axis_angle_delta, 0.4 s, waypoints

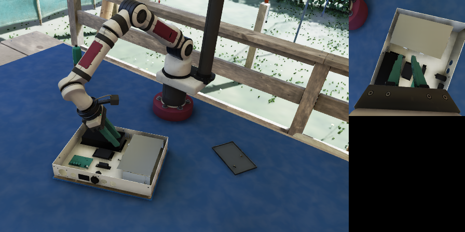R 374 14 89, -41 28 -87, 79 59 -19, 24. Camera 969 546 768, -71 -39 -58, -54 84 9

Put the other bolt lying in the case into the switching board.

position: 1.4 0.4 -2.1; rotation: 0.93 0.32 -0.17 25.4
